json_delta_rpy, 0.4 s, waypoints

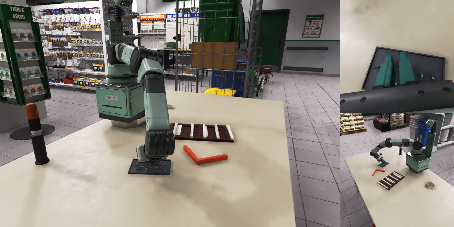R 324 -350 29, -52 56 -64, 73 68 0, 14. Camera 701 -979 450, -39 86 -32, 91 41 0

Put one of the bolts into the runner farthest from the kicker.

{"arm": {"position": {"x": -0.2, "y": 0.3, "z": -7.5}}}
